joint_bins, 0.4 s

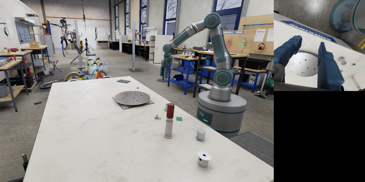R joints 55 13 115 3 52 -63, 295 -367 190, 3 2 -100, -9 100 2, 52. Torso joints 87. Base. Camera 1074 786 530, -37 -87 -33, -92 39 1

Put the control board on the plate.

107 115 161 154 111 94 147 128 128 128 128
